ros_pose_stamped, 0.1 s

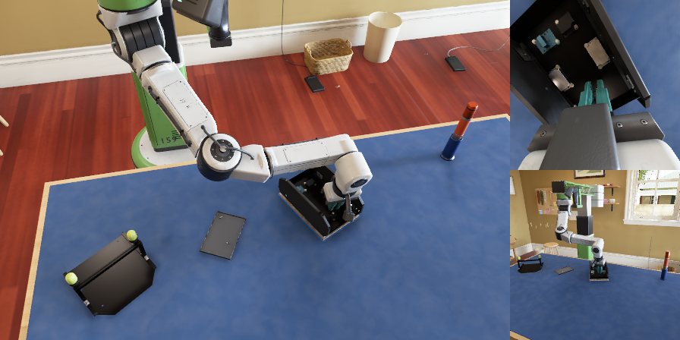R 613 487 814, -26 -1 -97, -4 100 0, 10. Base. Camera 1297 117 1819, -65 12 -75, 18 98 0
pose: {position: {x: 0.6131, y: 0.4868, z: 0.8136}, orientation: {x: 0.020, y: -0.991, z: 0.003, w: 0.130}}
gripper: {position: 0.0096}
base: {forward: 0.0000, left: 0.0000, turn_left: 0.000}

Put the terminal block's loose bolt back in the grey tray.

pose: {position: {x: 0.6140, y: 0.4868, z: 0.8073}, orientation: {x: 0.020, y: -0.991, z: 0.004, w: 0.130}}
gripper: {position: 0.0098}
